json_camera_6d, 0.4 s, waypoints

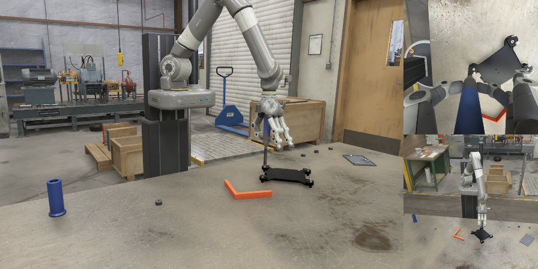R 272 22 1231, 0 98 22, 56 18 -81, 23, tips 0 -26 157, 30 103 173, 0 20 160, -30 95 176. Base. Camera 426, 0 -98 -22
{"arm": {"position": [0.272, 0.022, 1.231], "rotation": [0.829, -0.121, 0.547, 0.560, 0.183, -0.808], "gripper": 0.023, "thumb": [0.000, -0.026, 0.157], "index": [0.030, 0.103, 0.173], "middle": [0.000, 0.020, 0.160], "ring": [-0.030, 0.095, 0.176]}, "base": [0.000, 0.000, 0.000]}

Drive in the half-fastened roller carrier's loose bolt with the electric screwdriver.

{"arm": {"position": [0.272, 0.032, 1.233], "rotation": [0.828, -0.122, 0.547, 0.560, 0.184, -0.808], "gripper": 0.008, "thumb": [0.000, -0.011, 0.150], "index": [0.030, 0.108, 0.170], "middle": [0.000, -0.005, 0.144], "ring": [-0.030, 0.095, 0.176]}, "base": [0.000, 0.000, 0.000]}
